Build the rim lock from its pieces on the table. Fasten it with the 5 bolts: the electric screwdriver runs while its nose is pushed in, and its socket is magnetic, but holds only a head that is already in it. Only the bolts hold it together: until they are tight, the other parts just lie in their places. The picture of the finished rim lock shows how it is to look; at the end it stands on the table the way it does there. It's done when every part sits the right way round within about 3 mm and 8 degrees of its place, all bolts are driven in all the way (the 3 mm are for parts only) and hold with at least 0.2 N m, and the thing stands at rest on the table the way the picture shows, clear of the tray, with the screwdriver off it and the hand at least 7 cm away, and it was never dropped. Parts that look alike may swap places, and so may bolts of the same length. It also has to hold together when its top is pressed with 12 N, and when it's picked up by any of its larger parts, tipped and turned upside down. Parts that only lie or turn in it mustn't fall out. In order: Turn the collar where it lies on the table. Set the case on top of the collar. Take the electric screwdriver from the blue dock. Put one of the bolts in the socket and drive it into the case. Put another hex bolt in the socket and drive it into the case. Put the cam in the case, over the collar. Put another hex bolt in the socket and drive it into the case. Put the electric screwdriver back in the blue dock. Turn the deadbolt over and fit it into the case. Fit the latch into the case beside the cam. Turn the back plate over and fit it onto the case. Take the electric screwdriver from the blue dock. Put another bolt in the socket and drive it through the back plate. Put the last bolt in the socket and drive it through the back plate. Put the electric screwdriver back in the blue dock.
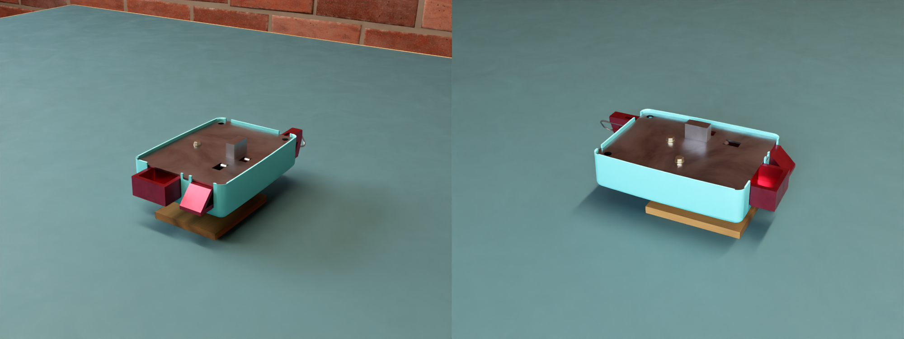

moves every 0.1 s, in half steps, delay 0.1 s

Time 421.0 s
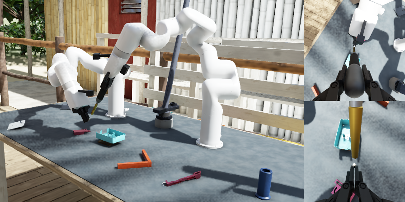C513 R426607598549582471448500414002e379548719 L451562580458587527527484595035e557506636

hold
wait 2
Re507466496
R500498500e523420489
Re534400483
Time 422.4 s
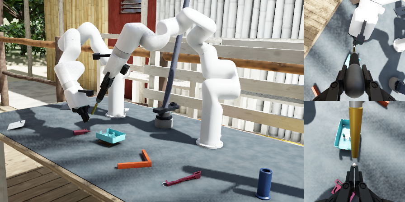C513 R426607598549582471448500414002e400509709 L451562580458587527527484595035e557506636

Re561456467
Re555464470
hold
hold
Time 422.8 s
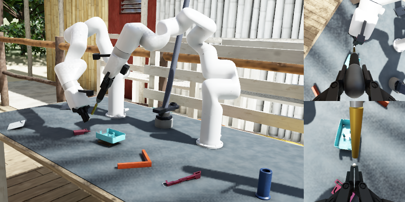C513 R426607598549582471448500414002e414499702 L451562580458587527527484595035e557506636

hold
R500500500
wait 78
L497504503
L494514506
L489524509
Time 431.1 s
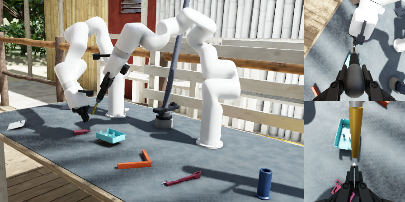C513 R426607598549582471448500414002e414499702 L451562581458587526527484595035e557506636

L486526509
L489522509
R500498500 L494514506
L497506503
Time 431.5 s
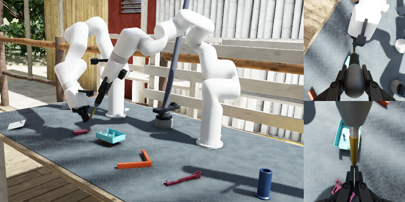C513 R426607598548582471448500414002e414499702 L448568583458587527527484595035e555507636

hold
hold
L499502501
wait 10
L499500501497508503500
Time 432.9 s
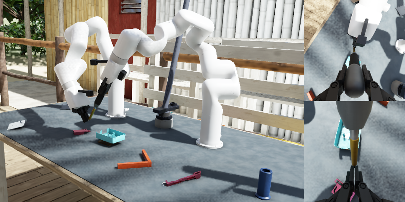C513 R426607598548583471448500415002e414499702 L448568583458587527527484595035e555507636

L499496501492518506500
L499496501485530510500
L497498503482538513500
L500500500479544513500
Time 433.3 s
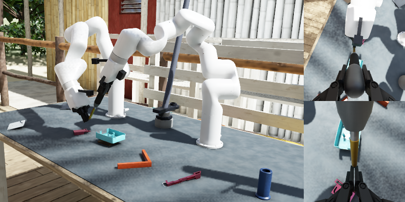C513 R426607598548583471448500414002e414499702 L448568583458587527546495589035e556506635

L500500500479544513500
L500500500486528509500
L500500500496510504500
L500500500499502501500
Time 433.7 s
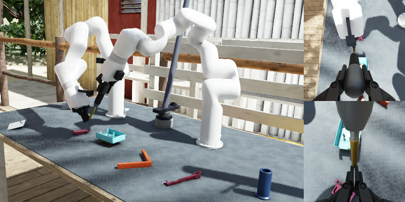C513 R426607598548583471448500414002e414499702 L448568583458587527564508576035e557504634

hold
hold
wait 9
L499500501497506503500
L500502500493514504500
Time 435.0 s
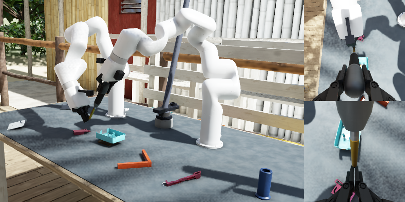C513 R426607598548583471448500414002e414499702 L448568583458587527565508576035e557504634

L500502500487526507500
L500502500483538511500
L500500500479544513500
L499500501477544514500
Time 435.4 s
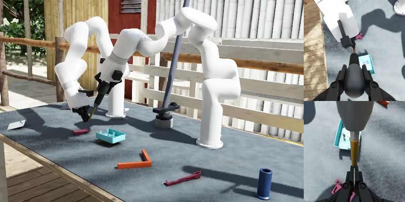C513 R426607598548583471448500414002e414499702 L448568583458587527579520557035e557503632

L500500500485530510500
L500498500493514504500
hold
L500498500
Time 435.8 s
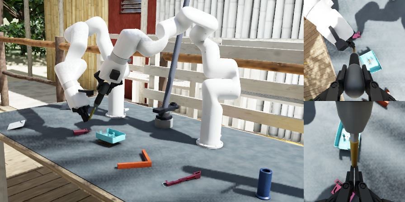C513 R426607598549582471448500414002e414499702 L447568583458587526587530539035e559502631

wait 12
L500500500
L500502500
R500500500500500500514
R500502500500498500506
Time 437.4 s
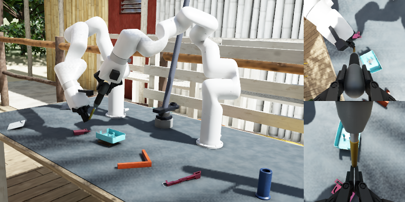C513 R426607598548582471448500414002e414499702 L447568583458587527587530539035e559502631

R500500500 L500500500
hold
hold
hold
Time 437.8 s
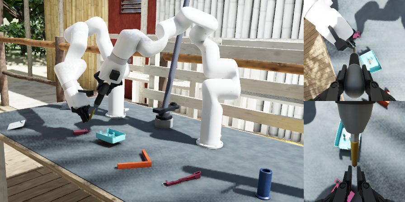C513 R426607598549582471449500414012e414499701 L447568583458587526587530539035e558502631

hold
hold
hold
hold
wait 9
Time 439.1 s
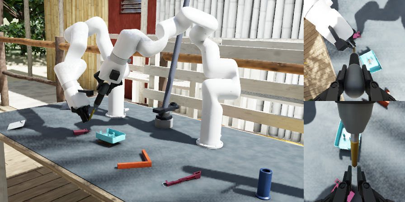C513 R426607598549582471449500414012e414499701 L447568583458587526587530539035e558502631

hold
hold
hold
hold
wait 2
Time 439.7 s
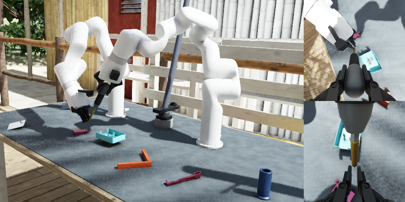C513 R426607598549582471449500414012e414499701 L447568583458587526587530539035e558502631

hold
hold
hold
hold
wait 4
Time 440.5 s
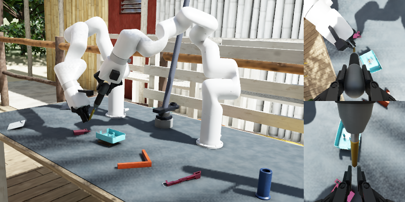C513 R426607598549582471449500414012e414499701 L447568583458587526587530539035e558502631

hold
R499498501 L501494499
R489494506 L507484496
R489494509497502497540 L513476493500504500500
R503502506491506489540 L514480494494512497500
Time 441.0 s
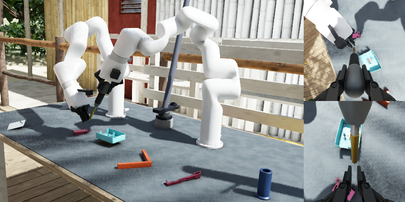C513 R424606599549582471449500414012e414499702 L448566583458587526587530539035e559502631

R525516503486508480540 L513490498489522492500
R542528497480510472540e425554525 L509502503482532487500
R558536492476512468540 L509510503479538485500
R561538495476512468540 L509514506477544483500
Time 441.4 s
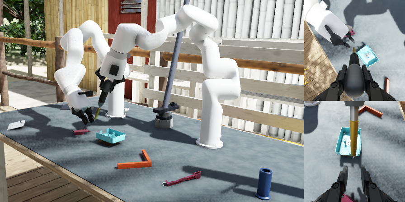C513 R433612598561566456442499418040e398511708 L451566583472593523596525514035e557501629

R552532495480512472540 L510516504474546483500
R537522494486508480540 L510516504474546483500
R523516497490504487500 L509514506476546482500
R510508499 L507512504477542483500
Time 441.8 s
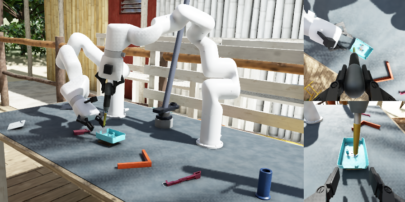C513 R441616597567551446438499422071e387526711 L453569584489599512597513481035e555501628

R503502500499502499500 L506508506482534487500
R500498500 L504504504486524492500
L503502500491514494500
L503502500497508497500
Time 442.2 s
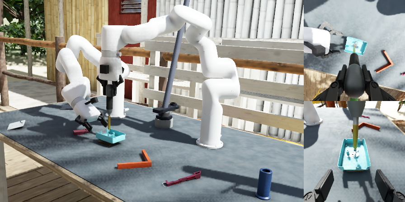C513 R442617597567549445437499422089e384530712 L454572585500600500590500457035e552502628

L500498500
hold
hold
hold
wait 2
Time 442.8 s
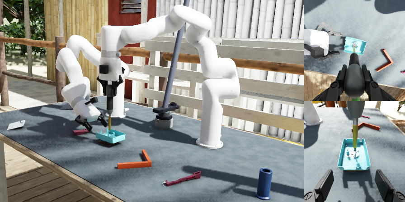C513 R442617597567549445437499422089e384530712 L454572585500600500590500456035e552502628

hold
hold
hold
hold
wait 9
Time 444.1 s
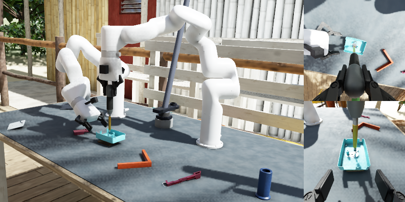C513 R442617597567549445437499422089e384530712 L454572585500600500590500456035e552502628

hold
hold
hold
hold
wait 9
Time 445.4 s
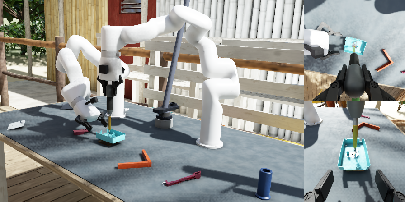C513 R442617597567549445437499422089e384530712 L454572585500600500590500456035e552502628

hold
hold
hold
hold
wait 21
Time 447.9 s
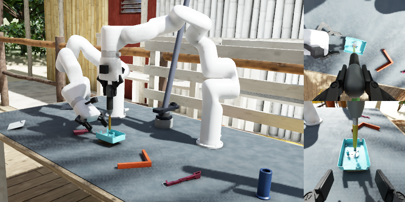C513 R442617597567549445437499422089e384530712 L454572585500600500590500456035e552502628

hold
hold
hold
hold
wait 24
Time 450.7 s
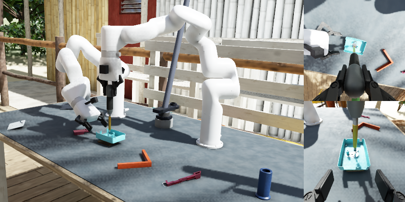C513 R442617597567549445437499422089e384530712 L454572585500600500590500456035e552502628

hold
hold
hold
hold
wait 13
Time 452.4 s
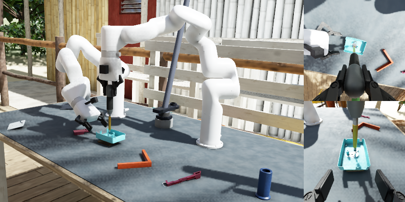C513 R442617597567549445437499422089e384530712 L454572585500600500590500456035e552502628

hold
hold
hold
hold
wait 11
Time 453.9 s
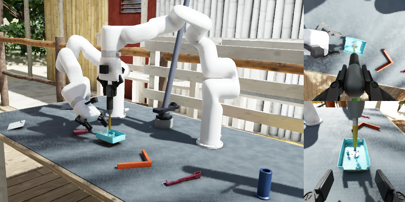C513 R442617597567549445437499422089e384530712 L454572585500600500590500456035e552502628

hold
hold
hold
hold
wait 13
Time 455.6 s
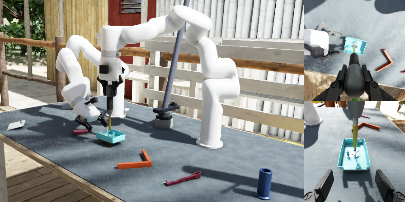C513 R442617597567549445437499422089e384530712 L454572585500600500590500456035e552502628

hold
hold
hold
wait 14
R504504496 L500502500
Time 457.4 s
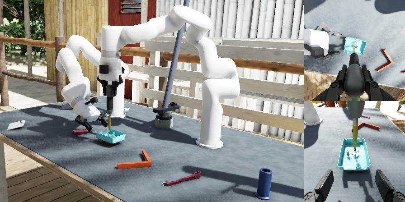C513 R442617597567549445437499422089e384530712 L454572585500600500590500456035e552502628

R514510489 L499510499
R524516484 L499518499
R530522479 L500522497
R530522476 L500518500
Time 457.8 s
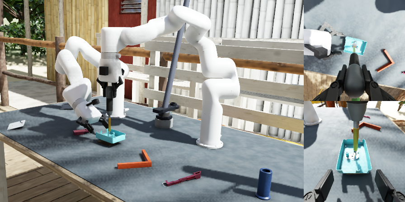C513 R445620595568549445437499422089e382534706 L454575585500600500590500456035e552503628

R527518479
R518514484
R508506491
hold
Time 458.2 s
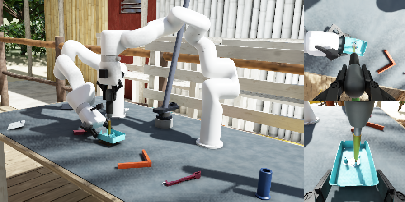C513 R450623590568549445437499422089e380538700 L454577585500600500590500456035e551503628

hold
R500500500500500500485
hold
hold
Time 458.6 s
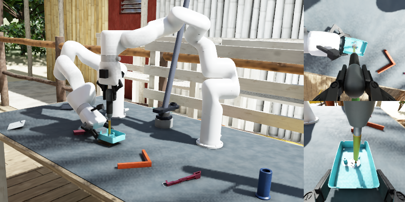C513 R450623590567549445437499422089e380538700 L454576585500600500590500456035e551503628

hold
hold
hold
hold
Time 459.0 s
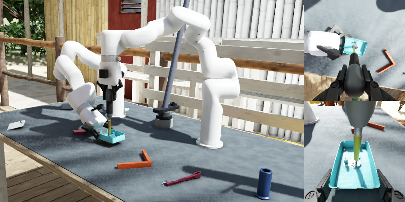C513 R450623590568549445437499422085e380538700 L454576585500600500590500456035e551503628

hold
hold
hold
hold
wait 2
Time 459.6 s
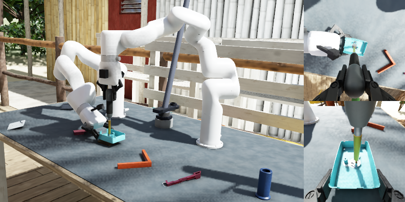C513 R450623590568549445437499422085e380538700 L454576585500600500590500456035e551503628

hold
hold
hold
hold
hold
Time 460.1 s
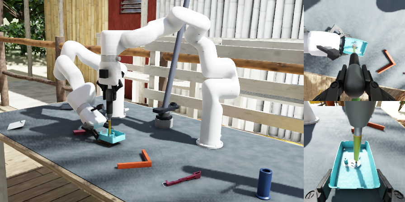C513 R450623590568549445437499422085e380538700 L454576585500600500590500456035e551503628

hold
hold
hold
hold
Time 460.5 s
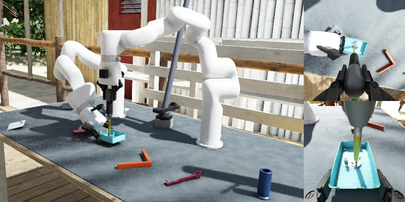C513 R450623590568549445437499422085e380538700 L454576585500600500590500456035e551503628

hold
hold
hold
hold
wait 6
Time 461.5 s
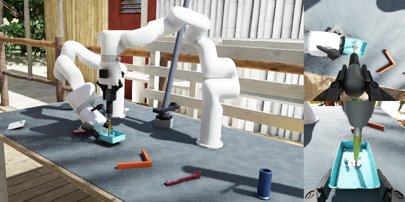C513 R450623590568549445437499422085e380538700 L454576585500600500590500456035e551503628

hold
hold
hold
hold
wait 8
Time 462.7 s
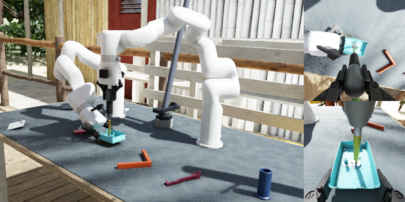C513 R450623590568549445437499422085e380538700 L454576585500600500590500456035e551503628

hold
hold
hold
hold
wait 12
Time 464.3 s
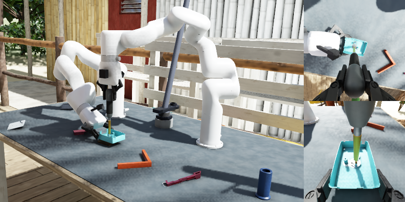C513 R450623590568549445437499422085e380538700 L454576585500600500590500456035e551503628

hold
hold
hold
hold
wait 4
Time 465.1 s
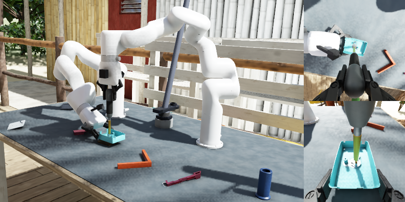C513 R450623590568549445437499422085e380538700 L454576585500600500590500456035e551503628

hold
hold
hold
hold
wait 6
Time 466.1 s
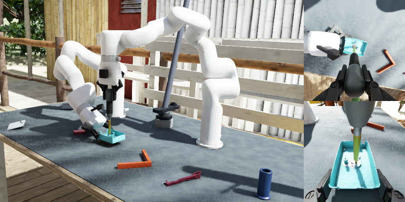C513 R450623590568549445437499422085e380538700 L454576585500600500590500456035e551503628

hold
hold
hold
hold
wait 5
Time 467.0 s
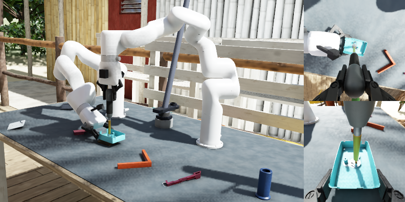C513 R450623590568549445437499422085e380538700 L454576585500600500590500456035e551503628

hold
hold
hold
hold
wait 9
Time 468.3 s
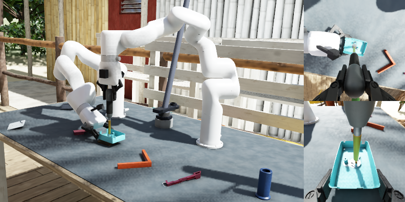C513 R450623590568549445437499422085e380538700 L454576585500600500590500456035e551503628

hold
hold
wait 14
L500500500
L500502500
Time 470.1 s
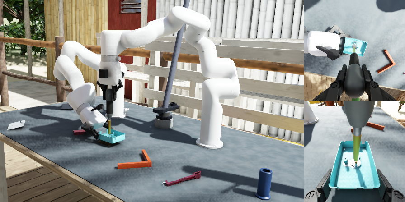C513 R450623590568549445437499422085e380538700 L454576585500600500590500456035e551503628

L500506500
L501508499
L501510499
L500510500
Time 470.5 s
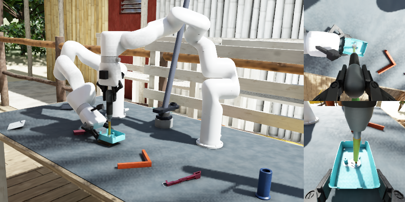C513 R450623590568549445437499422085e380538700 L454578585501600500590500456035e551503628

L499508501
hold
R500500500 L500498500
hold
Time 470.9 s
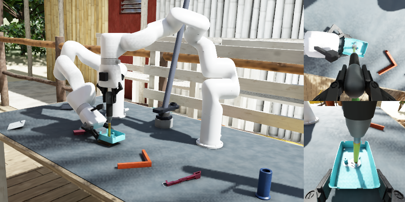C513 R450623590568549445437499422085e380538700 L454580585500600500590500456035e551503629

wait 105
L501498499
L500496497
L501500499
L501504501
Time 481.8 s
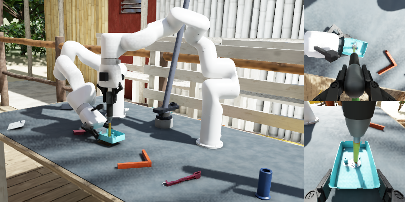C513 R450623590568549445437499422085e380538700 L454579585500600500590500456035e551503628

L503508503
L503510503
L504512501
L504514501
